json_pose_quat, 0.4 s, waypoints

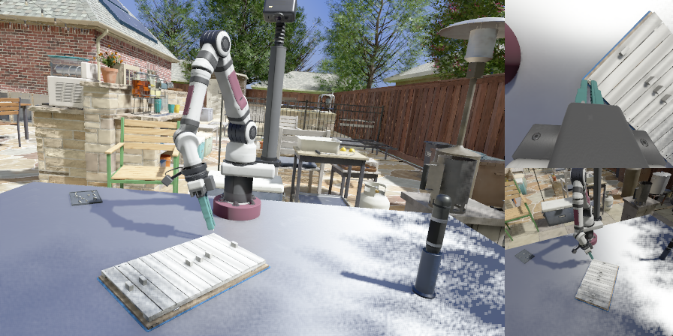R 242 -57 48, 0 32 -95, 100 -3 -1, 6. Camera 1064 57 396, -98 -1 -21, -3 100 7
{"arm": {"position": [0.242, -0.057, 0.048], "rotation": [0.116, -0.708, -0.688, -0.111], "gripper": 0.006}}

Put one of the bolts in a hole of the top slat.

{"arm": {"position": [0.244, -0.054, 0.041], "rotation": [0.116, -0.707, -0.687, -0.118], "gripper": 0.000}}
